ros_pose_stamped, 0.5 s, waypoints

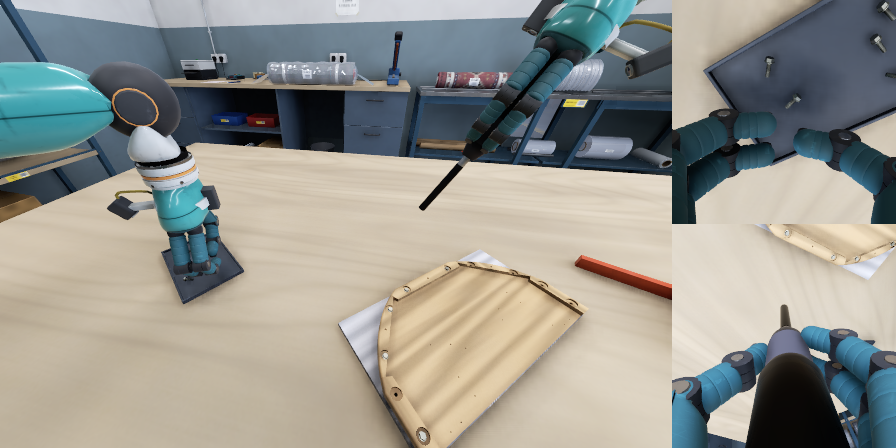R 534 -112 219, -4 43 -90, -92 33 20, 18, tips 0 -17 144, 12 20 146, -12 17 146. L 412 275 28, 1 0 -100, 92 40 1, 11, tips 0 15 130, 12 -13 130, -12 -13 131. Base. Head 12 36. Camera 194 18 298, 79 16 -59, 20 -98 0
right_pose: {position: {x: 0.5344, y: -0.1119, z: 0.2187}, orientation: {x: -0.545, y: 0.809, z: 0.194, w: 0.104}}
right_gripper: {position: 0.0183}
right_thumb: {thumb_x: 0.0000, thumb_y: -0.0169, thumb_z: 0.1442}
right_index: {index_x: 0.0115, index_y: 0.0195, index_z: 0.1460}
right_middle: {middle_x: -0.0115, middle_y: 0.0174, middle_z: 0.1459}
left_pose: {position: {x: 0.4124, y: 0.2750, z: 0.0276}, orientation: {x: 0.547, y: 0.837, z: 0.003, w: 0.002}}
left_gripper: {position: 0.0107}
left_thumb: {thumb_x: 0.0000, thumb_y: 0.0147, thumb_z: 0.1297}
left_index: {index_x: 0.0115, index_y: -0.0129, index_z: 0.1303}
left_middle: {middle_x: -0.0115, middle_y: -0.0133, middle_z: 0.1306}
base: {forward: 0.0000, left: 0.0000, turn_left: 0.000}
head: {pan: 0.205, tilt: 0.629}

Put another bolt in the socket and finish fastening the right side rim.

right_pose: {position: {x: 0.5342, y: -0.1120, z: 0.2196}, orientation: {x: -0.545, y: 0.809, z: 0.194, w: 0.104}}
right_gripper: {position: 0.0035}
right_thumb: {thumb_x: 0.0000, thumb_y: 0.0114, thumb_z: 0.1286}
right_index: {index_x: 0.0115, index_y: -0.0084, index_z: 0.1331}
right_middle: {middle_x: -0.0115, middle_y: -0.0036, middle_z: 0.1370}
left_pose: {position: {x: 0.4142, y: 0.2821, z: 0.0008}, orientation: {x: 0.465, y: 0.885, z: 0.003, w: 0.001}}
left_gripper: {position: 0.0109}
left_thumb: {thumb_x: 0.0000, thumb_y: 0.0153, thumb_z: 0.1292}
left_index: {index_x: 0.0115, index_y: -0.0126, index_z: 0.1303}
left_middle: {middle_x: -0.0115, middle_y: -0.0136, middle_z: 0.1308}
base: {forward: 0.0000, left: -0.0001, turn_left: 0.000}
head: {pan: 0.204, tilt: 0.629}
